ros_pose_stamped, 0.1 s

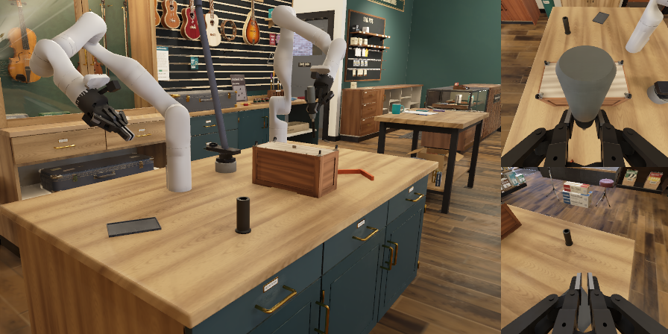R 270 -694 291, 71 30 -64, 39 -92 0, 8. L 373 140 313, 2 -64 -77, -100 -3 -1, 30. Camera 1226 -1304 464, -62 75 -24, 77 64 1
right_pose: {position: {x: 0.2698, y: -0.6939, z: 0.2913}, orientation: {x: -0.887, y: -0.182, z: -0.416, w: 0.085}}
right_gripper: {position: 0.0080}
left_pose: {position: {x: 0.3734, y: 0.1396, z: 0.3126}, orientation: {x: 0.673, y: -0.656, z: 0.248, w: 0.237}}
left_gripper: {position: 0.0300}

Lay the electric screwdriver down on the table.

right_pose: {position: {x: 0.2699, y: -0.6939, z: 0.2913}, orientation: {x: -0.887, y: -0.182, z: -0.416, w: 0.085}}
right_gripper: {position: 0.0090}
left_pose: {position: {x: 0.3694, y: 0.1829, z: 0.2829}, orientation: {x: 0.692, y: -0.675, z: 0.186, w: 0.175}}
left_gripper: {position: 0.0000}
